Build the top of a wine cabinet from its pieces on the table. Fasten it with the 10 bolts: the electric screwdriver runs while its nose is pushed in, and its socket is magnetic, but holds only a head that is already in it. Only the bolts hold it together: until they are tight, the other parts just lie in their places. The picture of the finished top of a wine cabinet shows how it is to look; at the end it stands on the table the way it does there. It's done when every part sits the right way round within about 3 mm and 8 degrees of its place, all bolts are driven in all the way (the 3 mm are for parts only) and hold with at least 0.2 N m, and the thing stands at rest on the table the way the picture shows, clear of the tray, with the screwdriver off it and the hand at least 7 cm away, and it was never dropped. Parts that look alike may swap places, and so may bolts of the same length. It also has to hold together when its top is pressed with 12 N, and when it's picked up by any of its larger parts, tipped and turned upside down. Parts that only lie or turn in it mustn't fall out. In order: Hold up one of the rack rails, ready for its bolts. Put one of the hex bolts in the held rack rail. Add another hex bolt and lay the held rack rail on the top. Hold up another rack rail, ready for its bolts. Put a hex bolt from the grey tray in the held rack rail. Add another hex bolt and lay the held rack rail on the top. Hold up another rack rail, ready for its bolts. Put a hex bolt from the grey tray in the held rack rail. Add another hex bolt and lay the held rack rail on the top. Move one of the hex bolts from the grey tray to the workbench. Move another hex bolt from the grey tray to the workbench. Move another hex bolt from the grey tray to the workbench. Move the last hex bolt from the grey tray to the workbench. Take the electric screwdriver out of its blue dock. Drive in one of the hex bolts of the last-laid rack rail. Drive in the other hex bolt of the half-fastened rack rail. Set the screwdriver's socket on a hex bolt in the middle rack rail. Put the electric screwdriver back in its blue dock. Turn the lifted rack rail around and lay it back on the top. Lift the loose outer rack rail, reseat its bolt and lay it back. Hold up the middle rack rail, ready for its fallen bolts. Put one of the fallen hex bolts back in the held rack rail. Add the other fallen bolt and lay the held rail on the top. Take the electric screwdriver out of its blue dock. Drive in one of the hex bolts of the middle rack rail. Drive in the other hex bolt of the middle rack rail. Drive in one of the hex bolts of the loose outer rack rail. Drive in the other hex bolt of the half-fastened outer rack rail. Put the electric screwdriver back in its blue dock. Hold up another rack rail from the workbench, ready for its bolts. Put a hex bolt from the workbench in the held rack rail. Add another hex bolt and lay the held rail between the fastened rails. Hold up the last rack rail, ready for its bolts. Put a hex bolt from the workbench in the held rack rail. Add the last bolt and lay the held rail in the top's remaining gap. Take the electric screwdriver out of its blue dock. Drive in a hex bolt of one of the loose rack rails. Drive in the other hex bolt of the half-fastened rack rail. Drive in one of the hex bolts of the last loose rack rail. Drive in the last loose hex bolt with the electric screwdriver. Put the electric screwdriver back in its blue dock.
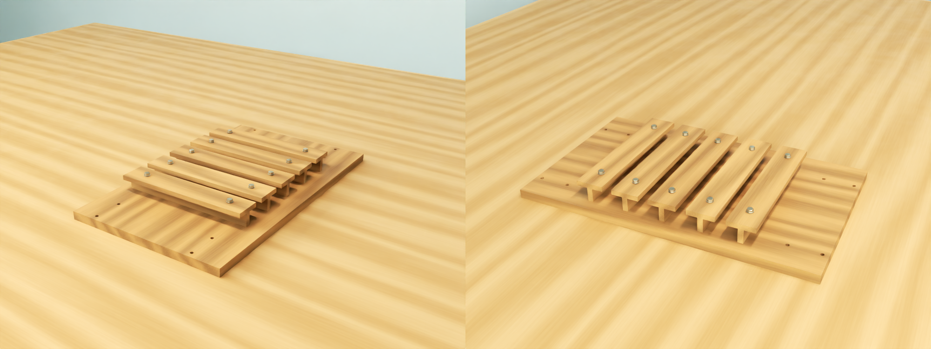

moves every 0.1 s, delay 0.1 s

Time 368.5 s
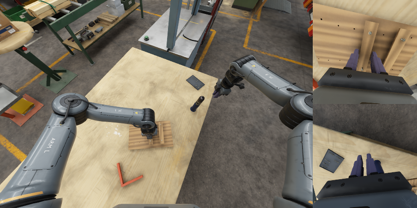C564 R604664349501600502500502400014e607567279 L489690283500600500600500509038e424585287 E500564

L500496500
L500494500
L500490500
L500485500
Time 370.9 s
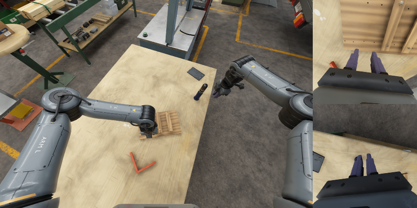C564 R603666342501600502497502400014e602569268 L486681278500600499600500506038e418580283 E500564

B458551477
B457552476
B456553475
B455554474
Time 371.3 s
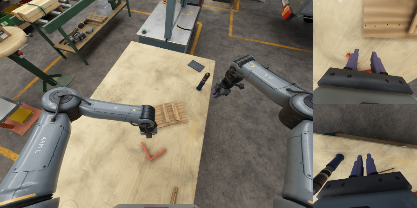C564 R601663338501600502496502400014e599566264 L484678276500600499600500505038e416577281 E500564

B455555475
B455554475
B456553476
B458551476
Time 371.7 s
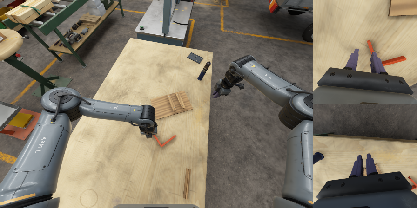C565 R603667338501600502497502400014e602569264 L486681275500600499600500506038e418580280 E500564

B460549477
B462546479
B464543481
B467539482
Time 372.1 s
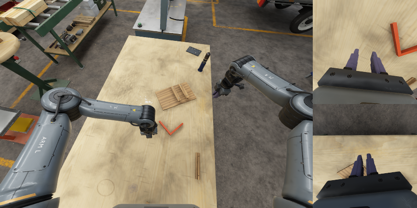C564 R603664341501600502496502400014e602567268 L486679279500600499600500505038e418578285 E500564

B471535483
B474530485
B478526488
B482521491
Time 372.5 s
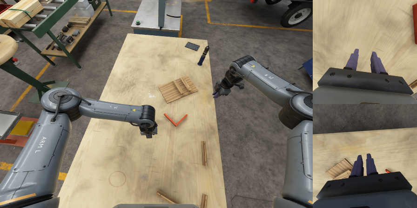C563 R604664346501600502498502400014e605567274 L487679281500600499600500507038e421578287 E500564

B487516493
B491510495
B496505497
hold
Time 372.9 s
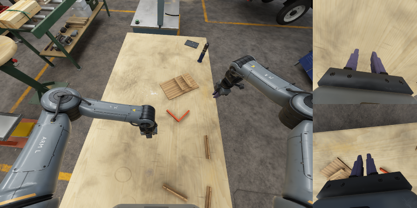C564 R607665346501600502498502400014e609567276 L490679282500600499600500507038e425578289 E500564

hold
hold
hold
hold
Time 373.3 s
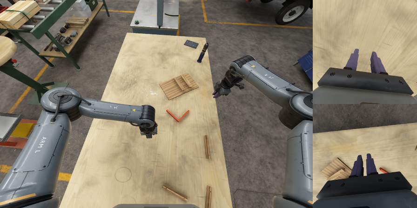C563 R608664347501600502498502400014e609567277 L491679283500600500600500507038e425578289 E500564

hold
hold
hold
hold
hold
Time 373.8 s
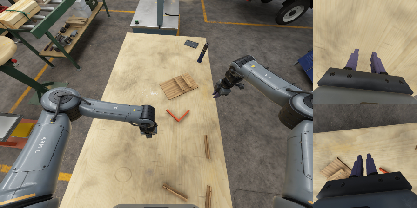C564 R608664347501600502498502400014e609567277 L491679283500600500600500507038e425578289 E500564

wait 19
R500500499500501500520 L500500501500500500508
R499502494500503500500 L500500504501501498500
R498503488500507500500 L500499509501504496500
R495506477500514500500 L500499516502507493500
R492508468500521500500 L501499523503509490500
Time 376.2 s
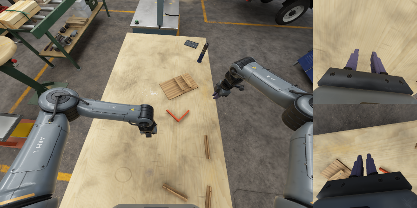C564 R607665343502600502489502401024e615567272 L491679285504600501600496502040e421578288 E500564

R491509459500526500500 L501498528504511488500
R490510455500528501500 L501498531505512487500
R489511453500529501500 L501498532505512486500
R489510453500530500500e522504473 L501497532504513485500
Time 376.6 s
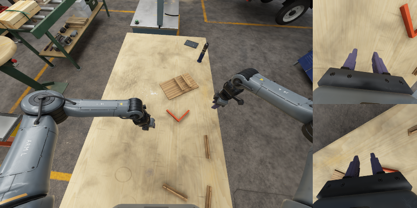C564 R603670325502600502452503413034e628571259 L491678298523597504596478485046e408578284 E500564

R489511453499530500500 L500497533505513485500
R490511454499530501500 L501497533505513486500
R490512453500530501500 L501498531505513486500
R491510453500530500500 L502496530505512486500
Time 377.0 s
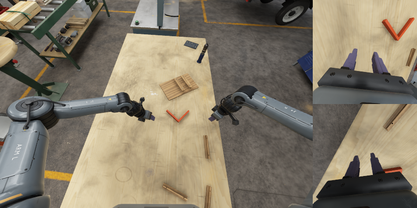C563 R599676304503600501418503443034e636575247 L492679313544590504584460464046e402581281 E500564

R491510454499530500500 L500497527504511487500
R490510455500529501500 L500497523503509489500
R490510457500527501500 L501498515502506493500
R492509461499525500500 L501500508501503496500
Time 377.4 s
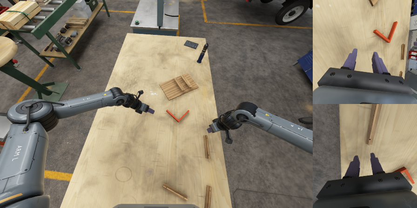C564 R594680284503600500401503485034e641577237 L492677324560580501570449450046e402583281 E500564

R494506471499519500500
R495504481500512501500
R498502491
R500500497500501500500
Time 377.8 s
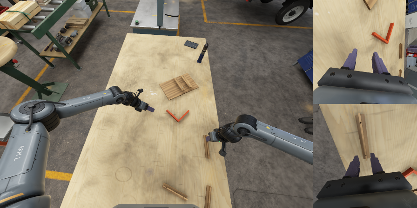C564 R592683272502600499400502510034e643577233 L492677326562579500567447448046e402583281 E500564

hold
R500500501
hold
hold
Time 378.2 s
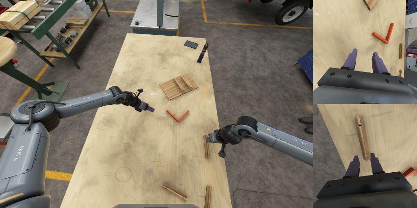C564 R592683272502600499401503510034e643577233 L492677325562579500568447448046e402583280 E500564

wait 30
R500503500
R500507500
R499514500
R499521500
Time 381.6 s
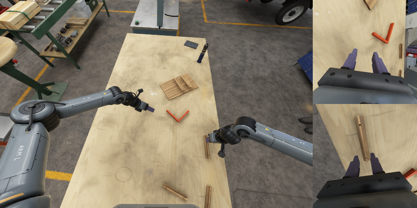C564 R592686272502600499401503510034e642579234 L492677325562579500568447448046e402583280 E500564

R500524499
R501522499
R500516500
R500509500
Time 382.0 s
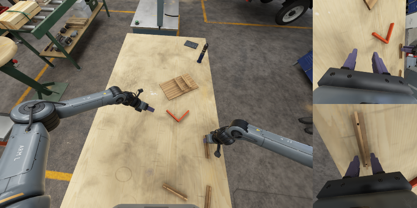C564 R592696272503600499401503510034e640583236 L492677325561579500568447448046e402583281 E500564

hold
R500501500
hold
hold
hold
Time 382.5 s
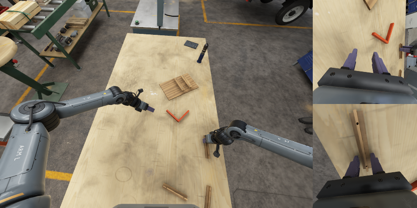C564 R592697272502600499401502510034e640583236 L492677325562579500568447448046e402583280 E500564

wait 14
R499500500500500500466
hold
R500500500
hold
hold
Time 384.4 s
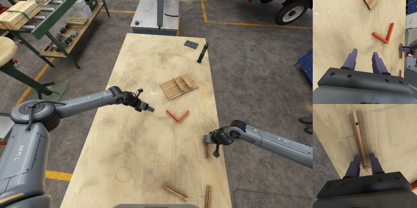C564 R592697272502600499401502510019e640583236 L492677325562579500568447448046e402583280 E500564

hold
hold
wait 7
R500498500 L503498499500501499500
R500495500 L507496497499500496500
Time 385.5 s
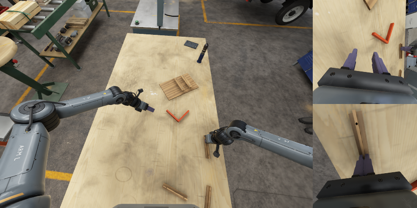C564 R592696272502600499401503510005e640583236 L492677325562579500567447448046e402583281 E500564

R499488500 L515492493497499492500
R498480501500500502500 L522487489494499488500
R495472506501500507500 L530483485493500484500
R490466513502499512500 L535480483492499482500
